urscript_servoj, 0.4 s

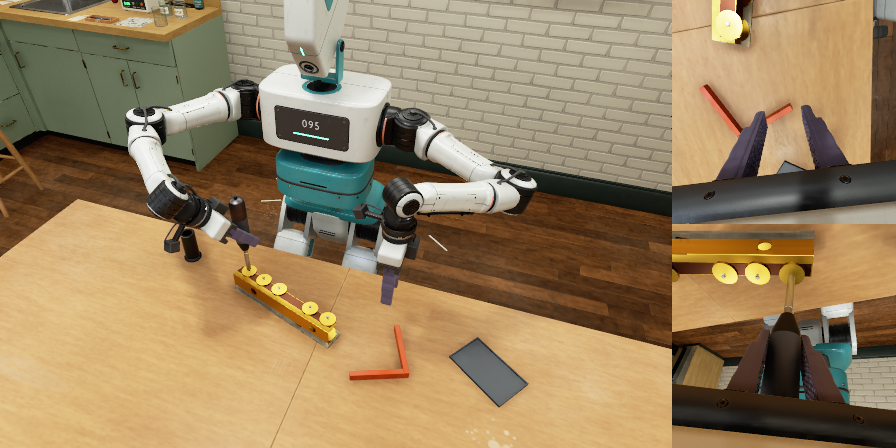R joints 96 24 -97 73 -45 99 77, 402 -66 175, -59 27 -76, -43 -90 1, 37. L joints 81 61 -69 111 -90 104 -41, 421 300 144, 0 0 -100, -100 0 0, 45. Torso joints 287. Base. Camera 1102 401 895, -73 -25 -64, -34 94 2
servoj([1.6837, 0.4155, -1.6873, 1.2777, -0.7804, 1.7194, 1.3430]) # right
rq_move(182) # right
servoj([1.4054, 1.0731, -1.1978, 1.9374, -1.5688, 1.8121, -0.7198]) # left
rq_move(165) # left
set_torso([0.287])
set_base([0.000, 0.000, 0.0000])

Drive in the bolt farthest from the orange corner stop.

servoj([1.7082, 0.4386, -1.7047, 1.3361, -0.7830, 1.6761, 1.3519]) # right
rq_move(202) # right
servoj([1.4041, 1.0734, -1.1984, 1.9380, -1.5699, 1.8107, -0.7198]) # left
set_base([0.000, 0.000, -0.0002])
